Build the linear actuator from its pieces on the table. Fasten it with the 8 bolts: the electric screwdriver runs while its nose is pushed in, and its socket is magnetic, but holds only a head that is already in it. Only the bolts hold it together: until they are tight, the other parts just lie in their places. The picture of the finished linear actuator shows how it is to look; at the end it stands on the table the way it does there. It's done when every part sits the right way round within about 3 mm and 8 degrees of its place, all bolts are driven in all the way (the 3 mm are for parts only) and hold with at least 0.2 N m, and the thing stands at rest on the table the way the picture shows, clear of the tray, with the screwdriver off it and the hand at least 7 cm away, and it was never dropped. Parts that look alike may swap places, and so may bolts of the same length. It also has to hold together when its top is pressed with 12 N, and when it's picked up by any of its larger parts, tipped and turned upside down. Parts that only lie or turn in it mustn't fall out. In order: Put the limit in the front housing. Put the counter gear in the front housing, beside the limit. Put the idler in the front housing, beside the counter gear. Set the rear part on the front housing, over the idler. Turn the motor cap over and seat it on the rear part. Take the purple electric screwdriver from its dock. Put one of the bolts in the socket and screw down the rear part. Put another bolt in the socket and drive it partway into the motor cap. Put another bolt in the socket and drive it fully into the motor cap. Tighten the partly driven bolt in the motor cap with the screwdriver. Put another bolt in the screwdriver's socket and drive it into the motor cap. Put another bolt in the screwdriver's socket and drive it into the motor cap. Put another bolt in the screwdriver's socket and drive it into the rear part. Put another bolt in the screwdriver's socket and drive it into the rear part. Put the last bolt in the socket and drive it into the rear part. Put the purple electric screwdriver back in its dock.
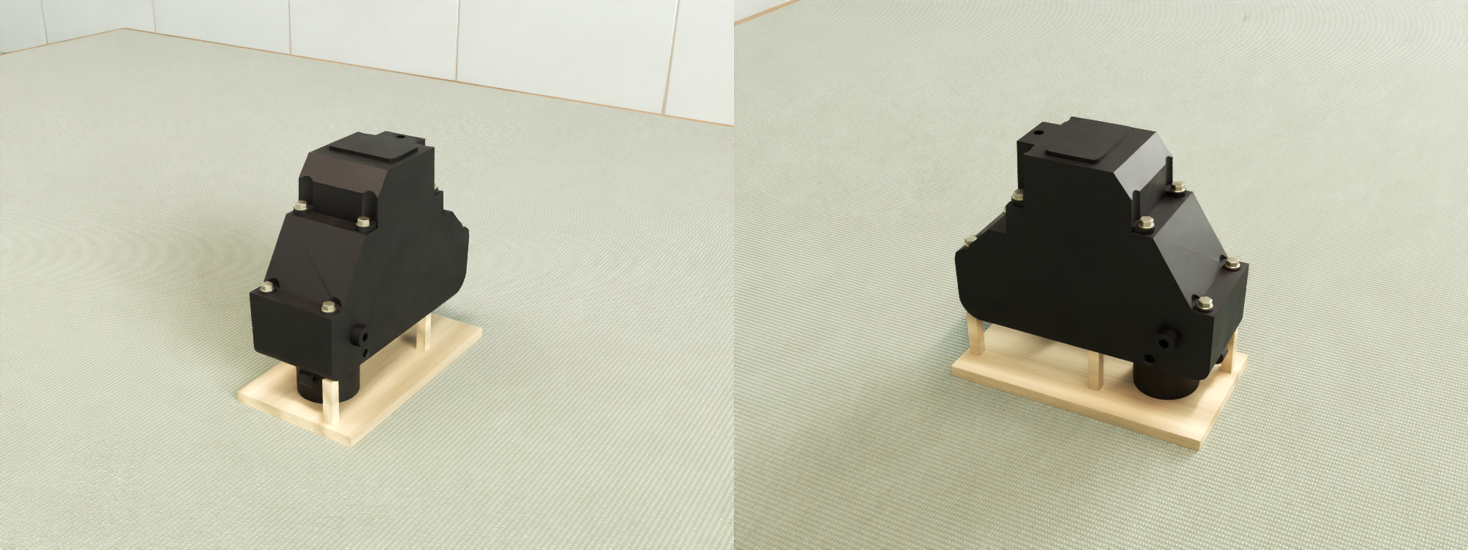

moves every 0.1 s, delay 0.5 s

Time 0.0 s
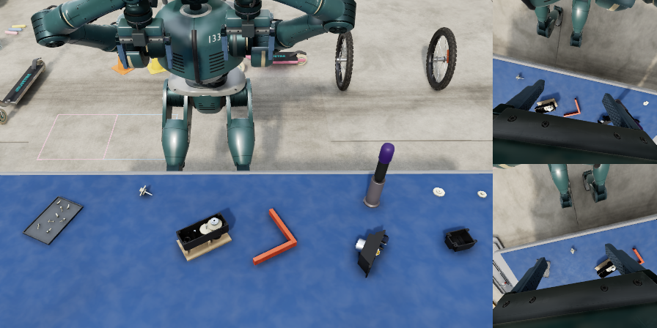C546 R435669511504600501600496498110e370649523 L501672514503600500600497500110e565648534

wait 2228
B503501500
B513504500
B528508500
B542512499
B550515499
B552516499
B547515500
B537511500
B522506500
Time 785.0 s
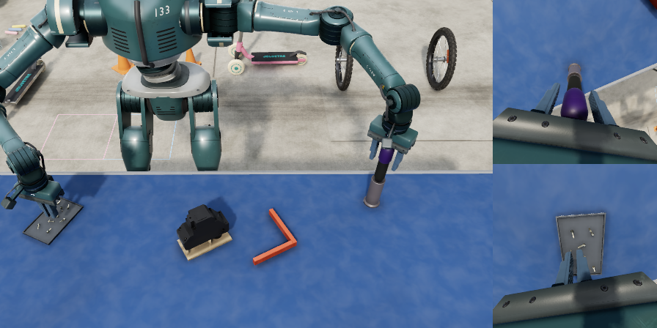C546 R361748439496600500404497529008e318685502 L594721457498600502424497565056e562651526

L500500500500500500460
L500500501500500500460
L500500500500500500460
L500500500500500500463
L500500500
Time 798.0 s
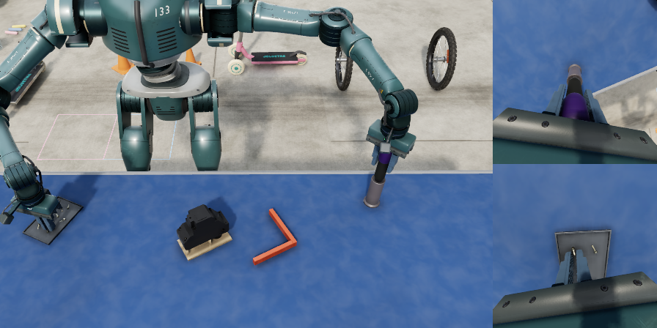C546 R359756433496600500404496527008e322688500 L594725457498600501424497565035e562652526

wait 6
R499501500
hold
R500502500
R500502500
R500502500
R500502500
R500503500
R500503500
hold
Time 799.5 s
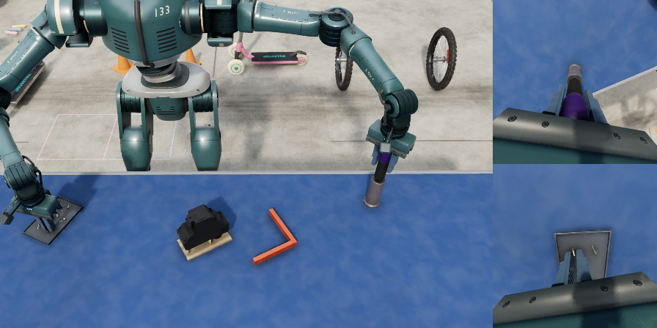C546 R359756433496600500404496527008e322688500 L594725457498600501424497565035e562652526

R500500500 L500500500500500500500
hold
hold
hold
hold
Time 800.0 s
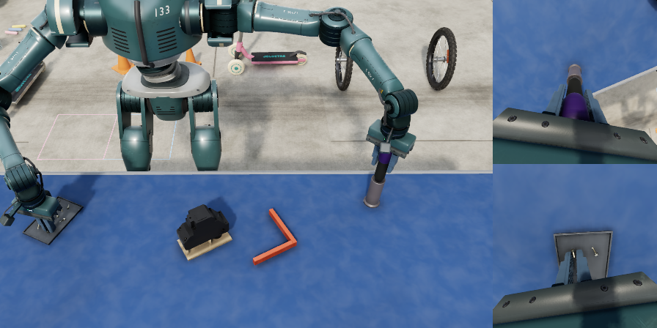C546 R359757433496600500404496527008e322688500 L594725457498600501424497565035e562652526

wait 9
R500500500500500500497
hold
hold
R500500500500499500497
hold
hold
hold
hold
hold
hold
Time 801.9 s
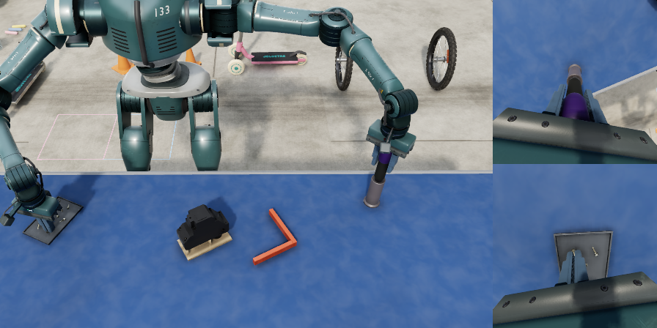C546 R359757433496600500404496526002e322688500 L594725457498600501424497565035e562652526

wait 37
R500499500 L500499500
R500498500 L500497500
R501493500 L500491500
R502486501499500499500 L500480499
R506483500497498498500 L500470498
R512484498495494496500 L499466499
R517488496492491494500 L499466499
R520491496490489493500 L499467500
R522494496490488492500 L498467500
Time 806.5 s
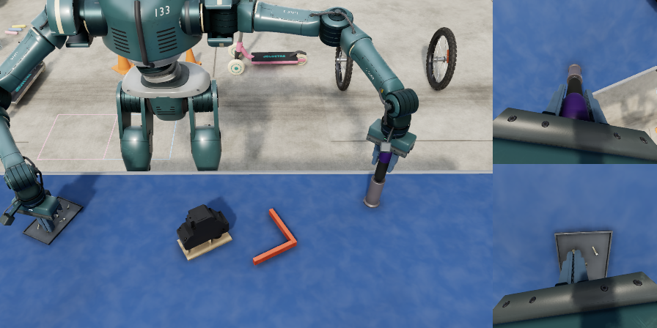C546 R359756433496600500404496526002e322688500 L594723457498600502424497565035e562652526

R523494496490488492500 L497468499
R523493496489488492500 L489472497500498500500
R523492497489488492500 L476480496500496500500
R523492498490488492500 L465487494500495500500
R523492498490488492500 L458492493500494500500
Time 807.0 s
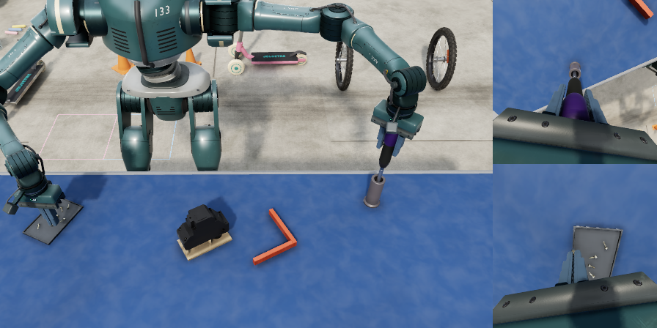C546 R366748432505599488401507514002e319686502 L594706457498600501424497565035e562649527

R523493498489488491500 L453494492500494500500
R523492497489488491500 L452494492500494500500
R523491497489488492500 L451493491500493501500e498494494
R523492499489488492500 L449493490500493501500
R523493499490489492500 L450493489500494501500
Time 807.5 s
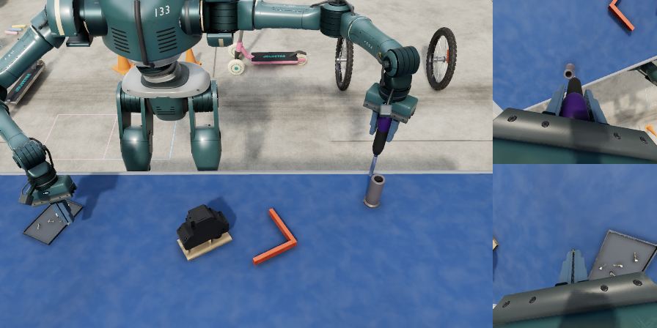C546 R380743430524593473403521488002e317687505 L585694455498600501421498561035e562647528

R523493498490489492500 L451493490500494500500
R524492498489488492500 L452492490500493500500
R524491499489488492500 L454492490500493500500
R523491499490488492500 L454492490500493501500e490489479
R523491499490488492500 L452493490500493501500
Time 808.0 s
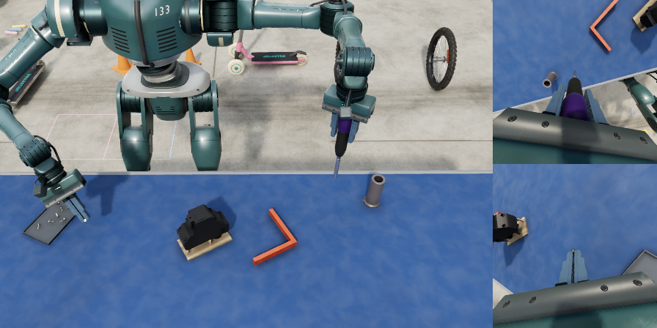C546 R393738429545581462413530461002e317689508 L558691451498600500414498550035e562645526

R522490499489488492500 L450493491500494500500
R521489499489488492500 L450493491500494500500
R522490500489488491500 L451494491500493500500
R522491500489488491500 L452493492500493500500
R522491501489488492500 L453492492500493500500e479487475
